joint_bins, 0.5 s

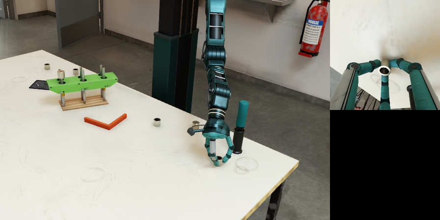R joints 51 33 54 -14 -40 -144, 452 -456 782, 25 -7 -96, -23 97 -13, 25, tips 0 -20 152, 18 11 152, -19 11 152. Torso joints 675. Base. Camera 1002 -1484 1572, -55 70 -46, 77 64 5

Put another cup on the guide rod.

129 124 149 133 110 123 18 128 128 128 128 128 128 128 128 128 128 128 128 128
